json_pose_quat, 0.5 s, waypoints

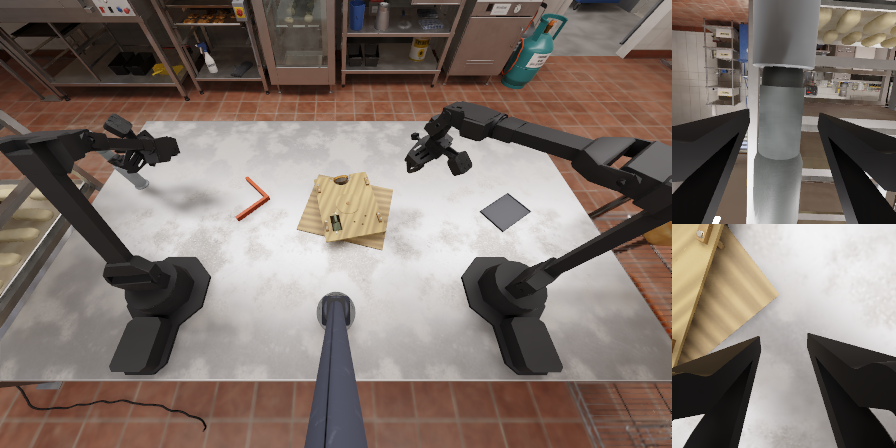R 399 -239 901, 13 12 -98, 64 -77 0, 30. L 451 705 903, -1 98 -18, -100 -1 0, 44. Head 0 60. Camera -93 0 1412, 50 0 -87, 0 -100 0
{"right": {"position": [0.399, -0.239, 0.901], "rotation": [0.031, -0.936, -0.340, -0.083], "gripper": 0.030}, "left": {"position": [0.451, 0.705, 0.903], "rotation": [0.452, -0.544, 0.541, 0.455], "gripper": 0.044}, "head": [0.001, 1.046]}

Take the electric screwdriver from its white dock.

{"left": {"position": [0.453, 0.729, 0.899], "rotation": [0.452, -0.545, 0.541, 0.454]}}
